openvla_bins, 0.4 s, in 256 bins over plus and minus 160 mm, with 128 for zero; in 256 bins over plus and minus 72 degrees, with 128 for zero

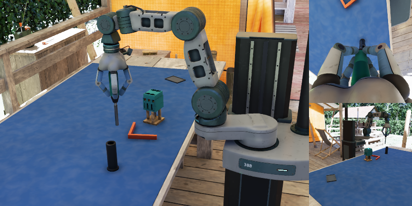R -150 -42 1416, 3 92 40, 13 39 -91, 28, tips 0 -20 156, 22 0 156, 0 27 157, -24 0 157. Base. Camera 823, -3 -92 -40

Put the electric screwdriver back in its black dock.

115 159 103 128 128 128 21 128 128 128 128 128 128 128 128 128 128 128 128 128 128 128
